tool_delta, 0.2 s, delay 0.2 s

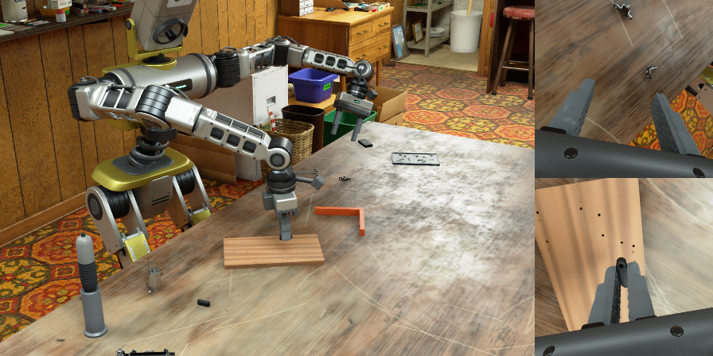R 27 777 1530, 6 100 7, 18 6 -98, 9. L 225 746 2145, -31 86 -39, -91 -39 -13, 59. Base. Camera 853, -1 38 92, 100 2 0

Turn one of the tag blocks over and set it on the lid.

R498510535493492511497 L426444465522483495500
